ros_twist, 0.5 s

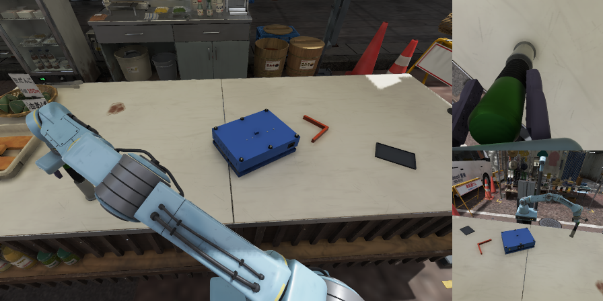R 493 631 165, 18 29 -94, 87 -49 1, 48. Base. Camera 20 180 679, 69 -4 -72, -6 -100 0

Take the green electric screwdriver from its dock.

twist: {linear: {x: -0.004, y: 0.003, z: 0.000}, angular: {x: 0.00, y: 0.00, z: 0.00}}
gripper: {position: 0.000}
cmd_vel: {linear: {x: 0.000, y: 0.000}, angular: {z: 0.000}}
